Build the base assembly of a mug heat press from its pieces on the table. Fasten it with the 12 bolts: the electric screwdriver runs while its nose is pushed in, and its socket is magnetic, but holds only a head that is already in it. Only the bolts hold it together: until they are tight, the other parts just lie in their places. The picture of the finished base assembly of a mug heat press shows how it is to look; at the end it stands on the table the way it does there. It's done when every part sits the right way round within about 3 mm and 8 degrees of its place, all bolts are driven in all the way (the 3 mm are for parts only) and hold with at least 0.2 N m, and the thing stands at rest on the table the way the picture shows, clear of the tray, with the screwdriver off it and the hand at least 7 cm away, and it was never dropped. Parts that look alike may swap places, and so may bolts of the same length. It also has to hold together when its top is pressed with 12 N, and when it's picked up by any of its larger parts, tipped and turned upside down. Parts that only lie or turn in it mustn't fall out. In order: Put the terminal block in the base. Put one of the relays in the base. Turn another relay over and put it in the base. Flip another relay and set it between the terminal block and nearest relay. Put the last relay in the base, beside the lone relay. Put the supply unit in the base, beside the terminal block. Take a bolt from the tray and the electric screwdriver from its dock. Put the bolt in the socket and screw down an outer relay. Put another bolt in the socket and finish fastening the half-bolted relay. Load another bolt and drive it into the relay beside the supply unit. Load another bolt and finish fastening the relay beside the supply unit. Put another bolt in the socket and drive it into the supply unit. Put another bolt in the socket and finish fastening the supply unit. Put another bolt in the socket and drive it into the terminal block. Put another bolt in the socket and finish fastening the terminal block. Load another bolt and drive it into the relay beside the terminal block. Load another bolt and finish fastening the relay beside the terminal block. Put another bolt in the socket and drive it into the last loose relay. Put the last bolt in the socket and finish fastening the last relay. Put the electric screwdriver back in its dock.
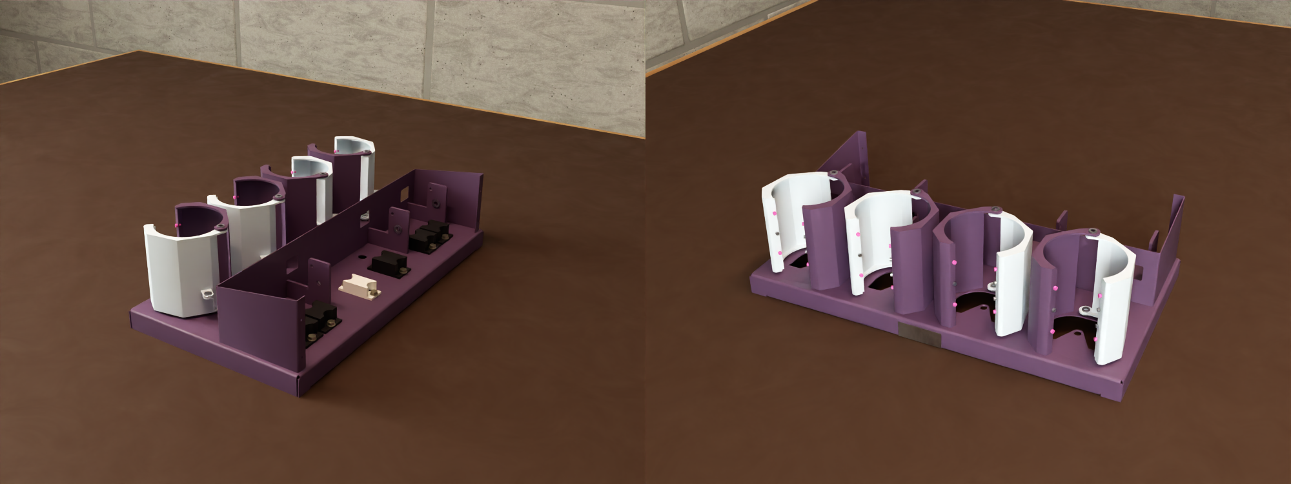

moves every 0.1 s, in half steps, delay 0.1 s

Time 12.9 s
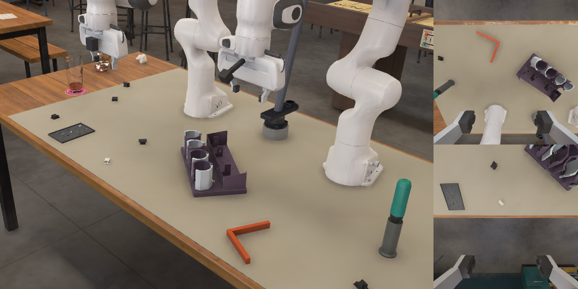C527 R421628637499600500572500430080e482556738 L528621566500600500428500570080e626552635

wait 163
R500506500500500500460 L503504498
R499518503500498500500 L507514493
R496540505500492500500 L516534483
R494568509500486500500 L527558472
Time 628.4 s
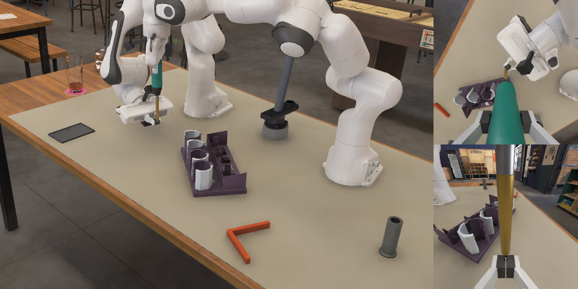C527 R458688663557522421419500442002e458565734 L458640663498600500508500600036e566580609

L500502500
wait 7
L500498500
L500492500
L500488500500490500500
L499486503500476500500
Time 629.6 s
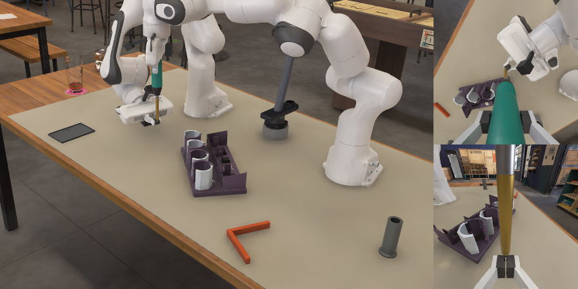C527 R458688663557522421419499442002e458565734 L458639663498600500507500600036e566580609

L499486503500456500500
L498486501500440500500
L500488500500432500500
L500490500500430500500e506490513
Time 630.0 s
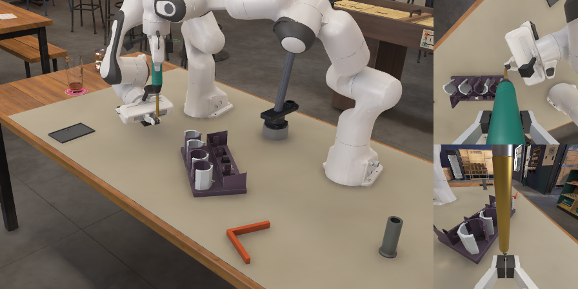C527 R458688663557522421419500442002e458565734 L458638664499600500477500597036e567578612

L500490500500430500500
R500502500 L500490500500428500500
L498488501498432501500
L497490499498438501500
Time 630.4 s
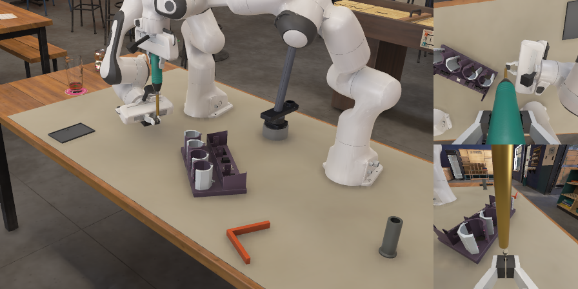C527 R458688663557522421419500442002e458565734 L458636664499600499430500572036e568576615

L500488500500452500500e503496508
L500490500500468500500
L500492500500484500500
L500496500500494500500
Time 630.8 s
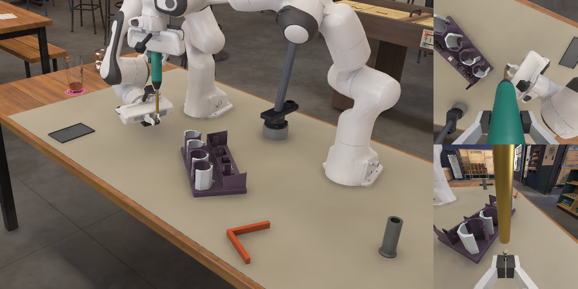C527 R458688663557522421419500442002e458565734 L458634663500600498408500540036e568575618

hold
hold
L500498500500498500500
hold
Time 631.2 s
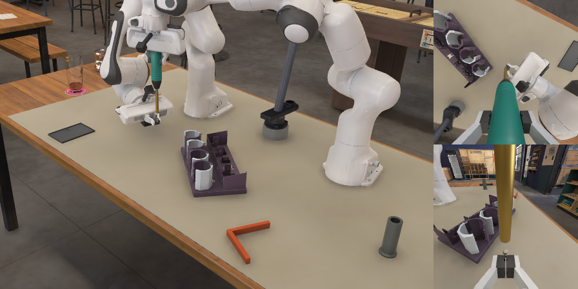C527 R458688663557522421419500442002e458565734 L458634663500600498408500539036e569575618

hold
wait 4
R496498505
R490496514500500504500
R474494530501498513500
